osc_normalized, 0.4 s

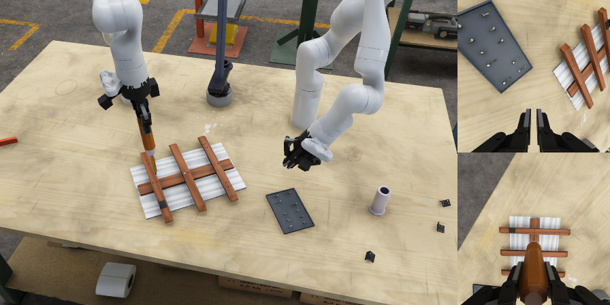R 476 -92 274, -1 4 -100, -81 -59 -1, 30. L 380 308 113, -7 -46 -88, -6 -88 47, 8. Camera 1254 307 1014, -69 -15 -71, -21 98 0

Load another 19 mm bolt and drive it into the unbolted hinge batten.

[0.013, -0.030, -0.110, -0.023, -0.010, 0.002, 1.00, 0.093, 0.029, -0.016, 0.152, 0.230, 0.540, 0.79]
